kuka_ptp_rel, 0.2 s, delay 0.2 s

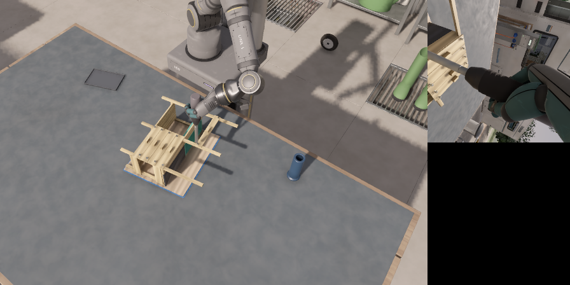R joints -65 31 -12 93 -54 83 54, 405 214 280, -3 -83 -56, 100 -1 -4, 0, tips 13 40 102, 16 47 103, 4 36 103. Torso joints 571. Base. Camera 972 724 1138, -48 -35 -81, -60 80 1

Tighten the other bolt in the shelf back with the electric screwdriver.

GRIP(0.1)
SET_middle({middle_x -1.0, middle_y 0.8, middle_z 1.1})
